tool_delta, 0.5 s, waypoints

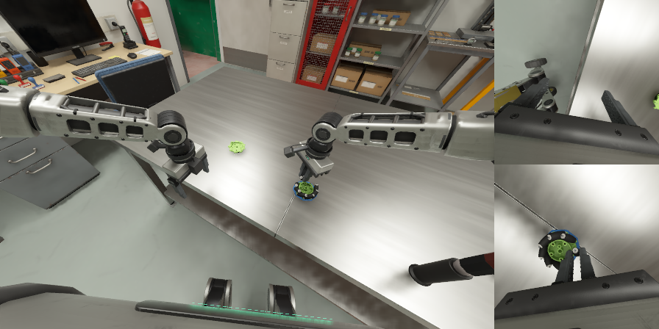R 198 465 337, -1 100 1, -36 -2 93, 13. L -167 438 297, 0 100 0, 48 0 87, 100. Base. Head 5 50. Camera 508, 0 77 64, 100 0 0

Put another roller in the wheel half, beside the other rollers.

R502501504501500501494 L500499500500500500500 B500500500
